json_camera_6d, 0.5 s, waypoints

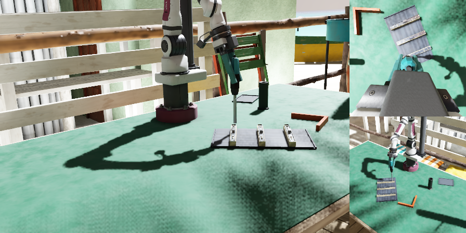R 202 -123 1200, 33 94 3, -61 24 -76, 27. Camera 396, -5 -96 -26
{"arm": {"position": [0.202, -0.123, 1.200], "rotation": [0.723, -0.228, -0.652, -0.609, 0.235, -0.758], "gripper": 0.027}}

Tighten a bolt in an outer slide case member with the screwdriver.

{"arm": {"position": [0.198, -0.114, 1.202], "rotation": [0.723, -0.228, -0.652, -0.609, 0.236, -0.757], "gripper": 0.000}}
